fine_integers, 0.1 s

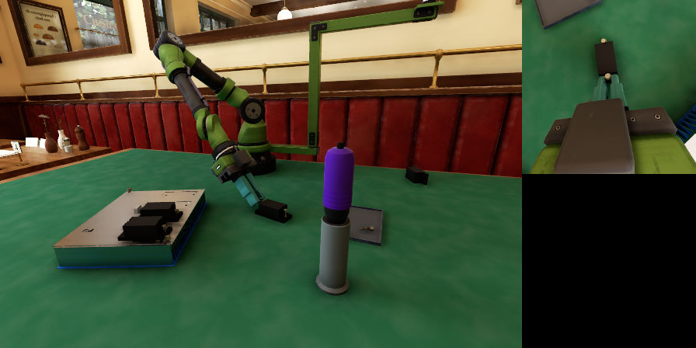R 314 157 31, 17 64 -75, 97 -25 0, 11. Camera 831 410 283, -86 -40 -31, -40 91 -4
31411,15749,3142,-20489,-15892,-7748,1076

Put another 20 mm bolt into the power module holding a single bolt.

31345,15697,2993,-20487,-15895,-7750,0
